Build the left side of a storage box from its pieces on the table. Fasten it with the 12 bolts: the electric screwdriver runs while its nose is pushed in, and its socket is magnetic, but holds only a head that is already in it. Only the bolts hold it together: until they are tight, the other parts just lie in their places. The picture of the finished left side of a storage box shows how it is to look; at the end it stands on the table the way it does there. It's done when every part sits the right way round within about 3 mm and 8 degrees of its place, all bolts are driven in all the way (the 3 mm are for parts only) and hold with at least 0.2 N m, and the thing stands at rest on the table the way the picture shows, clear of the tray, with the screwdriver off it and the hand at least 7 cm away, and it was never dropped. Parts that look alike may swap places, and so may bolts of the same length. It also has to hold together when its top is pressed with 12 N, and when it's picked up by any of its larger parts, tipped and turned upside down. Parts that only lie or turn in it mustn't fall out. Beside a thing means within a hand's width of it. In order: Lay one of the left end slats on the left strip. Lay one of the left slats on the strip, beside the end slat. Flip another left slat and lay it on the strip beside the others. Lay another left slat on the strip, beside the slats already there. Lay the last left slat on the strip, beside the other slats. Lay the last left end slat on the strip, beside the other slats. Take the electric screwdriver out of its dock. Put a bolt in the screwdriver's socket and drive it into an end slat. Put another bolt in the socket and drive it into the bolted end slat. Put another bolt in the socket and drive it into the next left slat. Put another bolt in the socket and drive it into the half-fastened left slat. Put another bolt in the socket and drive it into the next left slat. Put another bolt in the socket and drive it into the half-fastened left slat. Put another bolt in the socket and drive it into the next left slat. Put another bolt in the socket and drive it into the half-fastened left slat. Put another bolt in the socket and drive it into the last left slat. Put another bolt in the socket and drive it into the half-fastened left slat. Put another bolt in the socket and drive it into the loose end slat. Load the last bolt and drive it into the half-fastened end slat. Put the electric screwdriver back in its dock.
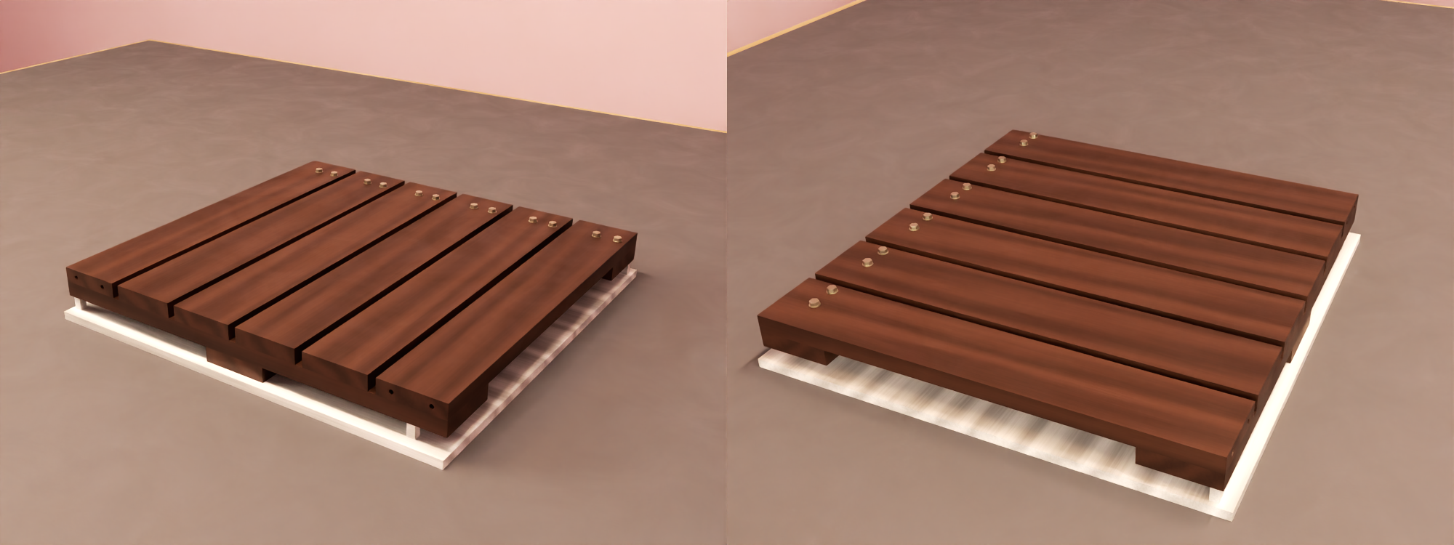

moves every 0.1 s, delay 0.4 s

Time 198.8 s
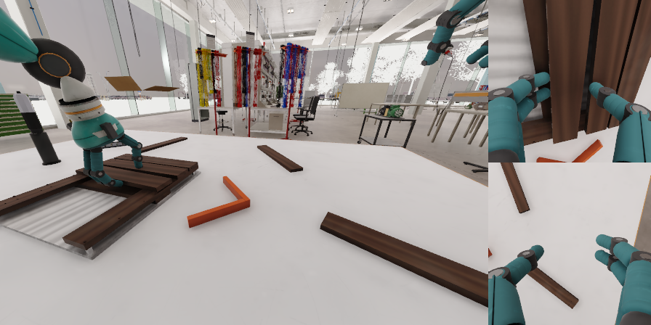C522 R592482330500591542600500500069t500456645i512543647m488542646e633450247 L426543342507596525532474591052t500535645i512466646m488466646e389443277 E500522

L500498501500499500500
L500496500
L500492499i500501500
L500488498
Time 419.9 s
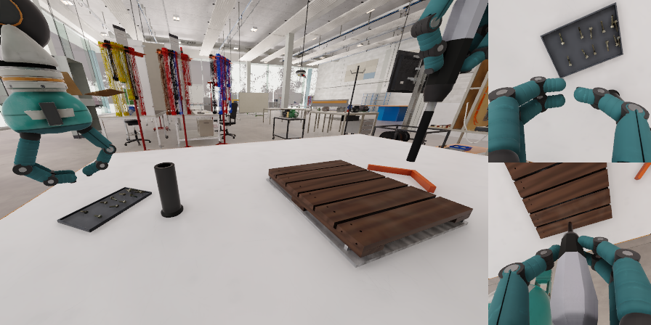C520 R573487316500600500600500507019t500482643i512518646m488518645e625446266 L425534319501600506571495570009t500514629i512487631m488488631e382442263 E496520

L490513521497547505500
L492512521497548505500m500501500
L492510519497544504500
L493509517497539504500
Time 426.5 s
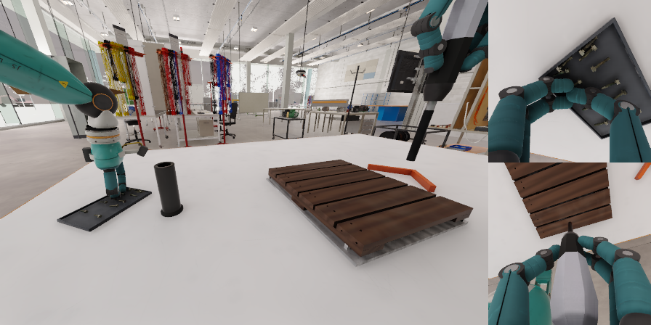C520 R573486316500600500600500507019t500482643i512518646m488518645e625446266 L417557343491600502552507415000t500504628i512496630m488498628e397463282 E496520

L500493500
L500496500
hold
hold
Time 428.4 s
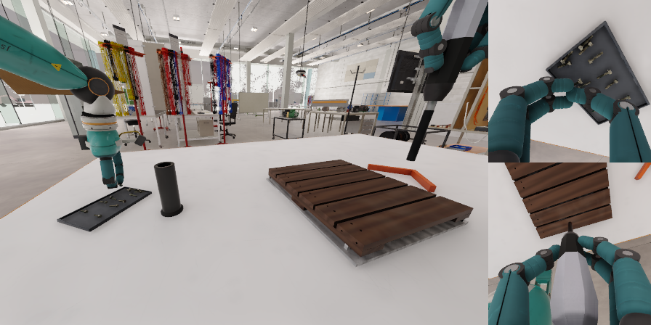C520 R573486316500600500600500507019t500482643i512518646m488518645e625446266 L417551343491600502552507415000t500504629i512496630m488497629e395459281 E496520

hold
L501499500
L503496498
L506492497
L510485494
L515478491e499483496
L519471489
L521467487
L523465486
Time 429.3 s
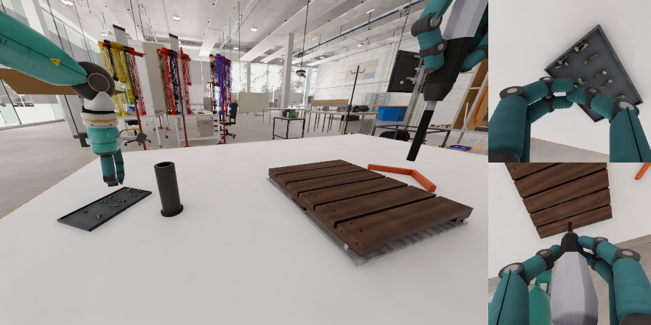C520 R573486316500600500600500507019t500482643i512518646m488518645e625446266 L419548342491600502552507415000t500504629i512496630m488497629e395458280 E496520

L525464485
L525463485500500499500e503477495
L525464486500499498500
L526469484499497494500
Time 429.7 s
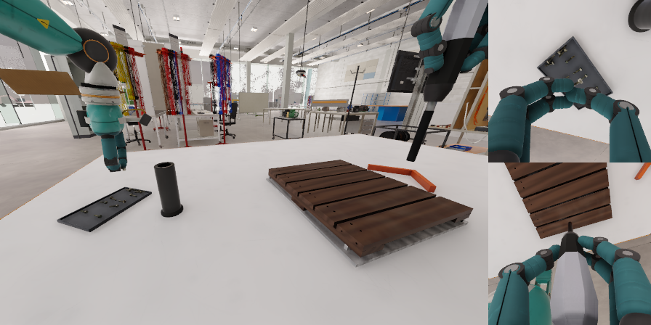C520 R573487316500600500600500507019t500482643i512518646m488518645e625446266 L427535337491600503552507415000t500504629i512496630m488497629e395450278 E496520

R499499500 L528476482499494489500
R495500498500500503500 L532486480499490482500
R490501495500499507500 L535494478499487478500
R482504492499498512500 L536499477498486475500
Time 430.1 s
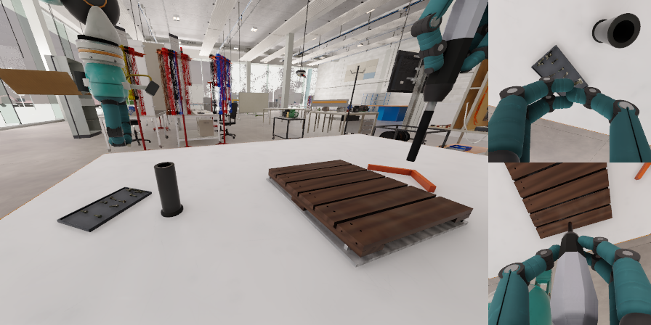C520 R573487316500600500600500507019t500482643i512518646m488518645e625446266 L438520331493600503553506415000t500504629i512496630m488497629e395440276 E496520

R474506490499497517500 L538500476497486473500e481509485
R467509488499496521500 L538502477495486473500
R463510486500496524500 L539503477494487474500
R462513486500496526500 L538509478494490479500
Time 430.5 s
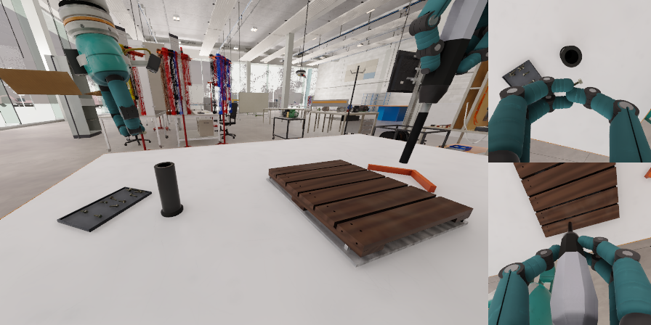C520 R569487315493600500599507508019t500482643i512518646m488518645e626446265 L454514322520598503565489425000t500504629i512496630m488497629e390439271 E496520

R463511487500496526500 L536513479496492484500
R463511488500497525500 L536519479497495490500e507508511
R464511489500497524500 L534523480499498495500
R468512491501498520500i500478490 L530523483
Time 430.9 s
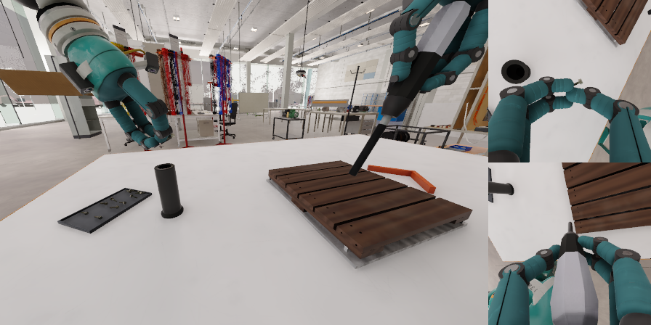C520 R554493309462593498592538513019t500482643i512519646m488518645e629448260 L471516312554584504569459440000t500504629i512497630m488497629e383445265 E496520

R474512493501499515500 L525521486500500499500e520499519
R481509495501499509500 L517514490
R486508497500499505500 L510509494
R491504499 L504504497
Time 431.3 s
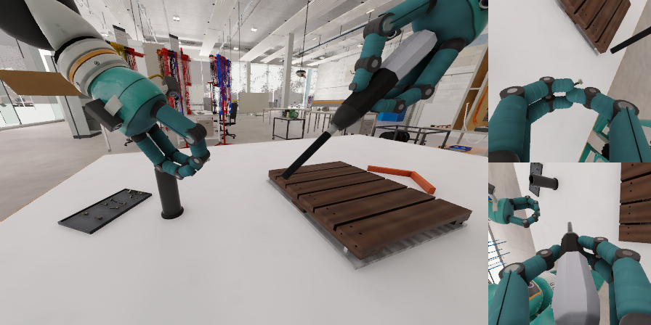C520 R537498301432573496572567516018t500483643i512519646m488518646e631452252 L486524300564577504566448445000t500504629i512497630m488497629e385449268 E496520

R495503499 L501502499
hold
R500500500
hold
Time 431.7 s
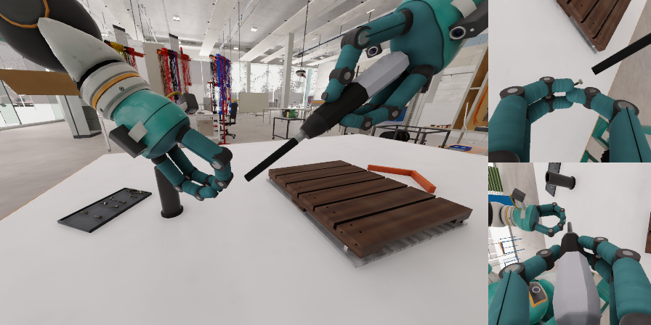C520 R529501302424565494563575518018t500483643i512519646m488518646e632456258 L493529300564577505566448446000t500504629i512497630m488497629e393448276 E496520

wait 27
R499499499
hold
R497498499501501500500
R496497499
R495497498501501499500
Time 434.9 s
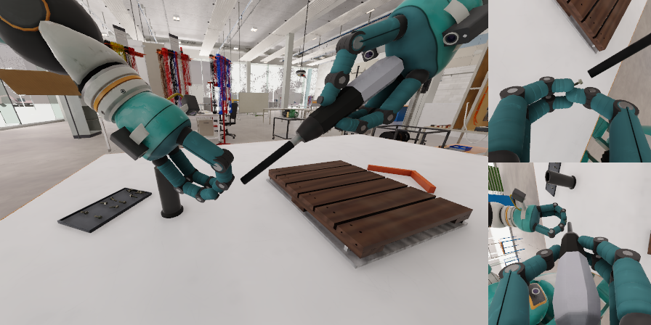C520 R529502302424565494563575518018t500483643i512519646m488518646e632456259 L493530299564577505566448446000t500504629i512497630m488497629e393448277 E496520

R495498498501501499500
R495498498501501500500
R496499499501501500500
R497500499 L500499500
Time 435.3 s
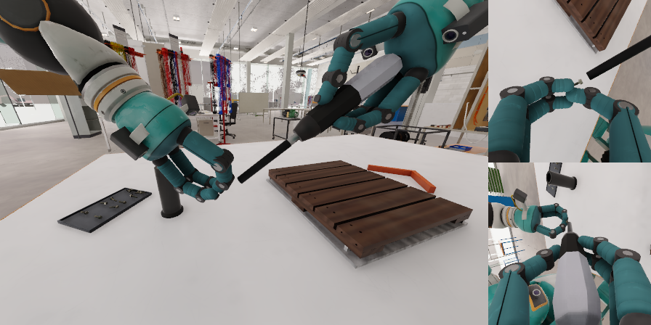C520 R528501302424565496563575518018t500483643i512519646m488518646e631456260 L493530299564577505566448446000t500504629i512497630m488497629e393448276 E496520

R498501500
R499501500499501500500
R499501500497502500500
R499501500494505500500
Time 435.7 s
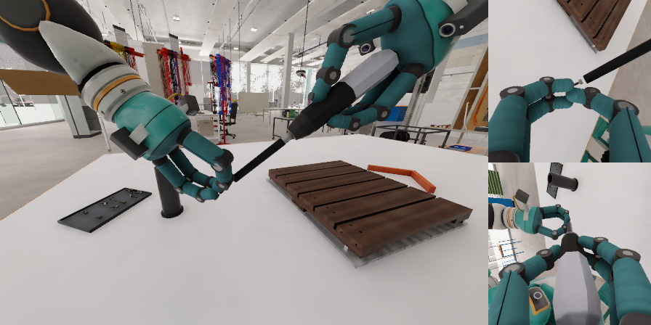C520 R525501301425566498564574518018t500483643i512519646m488518646e631456260 L493530299564577505566448446000t500504629i512497630m488497629e393448277 E496520

R498501500490508500500m500479491
R498500500486512500500e498495501 Lt500495497
R499500500482515500500 Lm500503499
R500500501480517500500 Lt500496497i500504498
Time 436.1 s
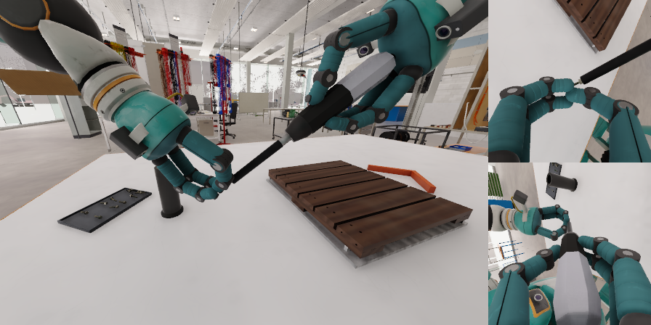C520 R525501301425566498565575516018t500483643i512519646m488518646e631456261 L493530299564577505566448446000t500504629i512497630m488497629e393448276 E496520

R499504500479517500500
R499499500480517500500t500524488 Lm500503499
R500499500479517500500
R500500500479517500500
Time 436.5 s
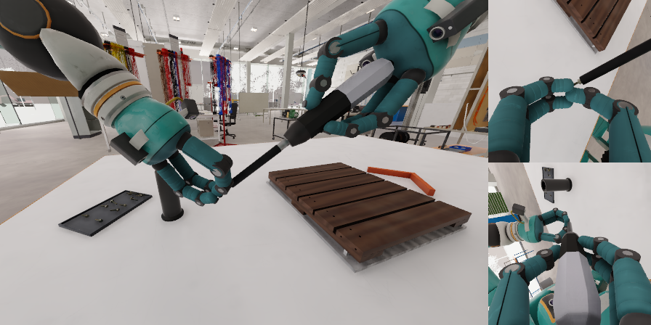C520 R524502298424565499565575489018t500483643i512519646m488518646e629456256 L492531297564577504566448445000t500504629i512496630m488497629e393448274 E496520

R500500500480517500500 Li500503498
R500499500482515500500 Lt500497497
R500500500484513500500
R500500500489509500500 Lt500496497i500504498m500503498
